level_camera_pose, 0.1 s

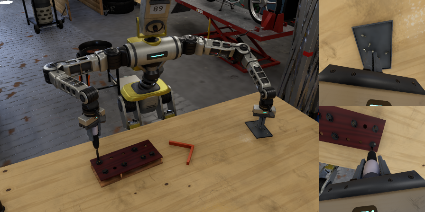R -281 841 1042, 0 100 0, -57 0 -82, 34. L 567 1010 1344, 0 100 0, -98 0 17, 2. Base. Camera 1794, 0 55 84, 100 0 0
R430710510500600500443500418034 L642752586500600500402500517002 B500500500

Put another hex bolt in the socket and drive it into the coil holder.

R430712510500600500443500418000 L639747584496600499402497519000
